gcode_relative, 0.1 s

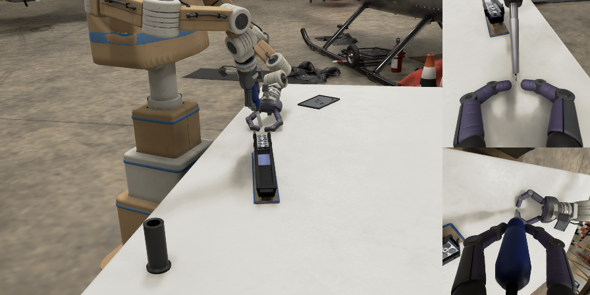R 395 -66 125, -9 49 -87, -15 85 50, 26, tips 0 -23 146, 0 20 146. L 385 -1 4, 15 -85 -50, -98 -17 0, 14, tips 0 15 130, 0 -15 130. Base. Camera 1042 -1380 558, -47 80 -37, 87 49 -6

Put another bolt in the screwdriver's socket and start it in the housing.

T1 G91 G1 X1.2 Y-3.4 Z6.0 A0.0 B0.0 C0.0 S11.0
T2 G91 G1 X0.0 Y0.0 Z0.0 A0.0 B0.0 C0.0 S13.8
